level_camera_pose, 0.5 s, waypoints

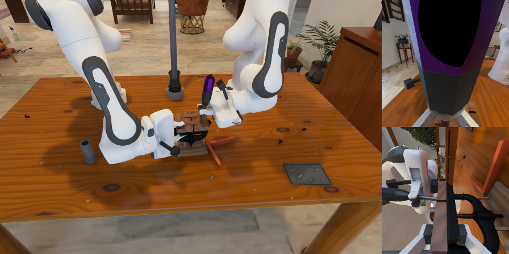R -31 536 645, 88 1 47, -1 100 0, 34. L 45 463 678, -97 3 -22, -23 -6 97, 11. Camera 669, 1 63 78, 100 -1 0
R492634411588501547499600500034 L511616419403503478477494597011

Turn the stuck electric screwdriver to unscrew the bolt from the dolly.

R492634411589501546500600499001 L512616420412504453453492588000
